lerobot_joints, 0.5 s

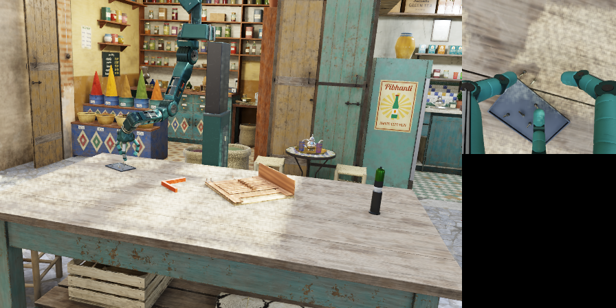R joints -70 22 66 -48 -94 -101, 304 329 55, 6 -23 -97, -96 24 -12, 70, tips 0 -43 151, 38 22 151, -38 22 151. Torso joints 739. Base. Camera -733 2298 605, 21 -95 -23, -97 -23 5
{"j1.pos": -70.4, "j2.pos": 22.5, "j3.pos": 66.4, "j4.pos": -47.8, "j5.pos": -94.5, "j6.pos": -100.5, "grip.pos": 48, "thumb_x.pos": 0.0, "thumb_y.pos": -43.5, "thumb_z.pos": 151.0, "index_x.pos": 37.7, "index_y.pos": 21.8, "index_z.pos": 151.1, "middle_x.pos": -37.7, "middle_y.pos": 21.8, "middle_z.pos": 151.0, "t1.pos": 739.0, "forward.pos": 0.0, "left.pos": 0.0, "turn_left.pos": 0.0}

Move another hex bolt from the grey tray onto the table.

{"j1.pos": -70.4, "j2.pos": 23.4, "j3.pos": 59.9, "j4.pos": -47.6, "j5.pos": -90.7, "j6.pos": -96.5, "grip.pos": 48, "thumb_x.pos": 0.0, "thumb_y.pos": -43.6, "thumb_z.pos": 151.0, "index_x.pos": 38.0, "index_y.pos": 21.9, "index_z.pos": 151.0, "middle_x.pos": -38.0, "middle_y.pos": 21.9, "middle_z.pos": 151.1, "t1.pos": 739.0, "forward.pos": 0.1, "left.pos": 0.0, "turn_left.pos": 0.0}
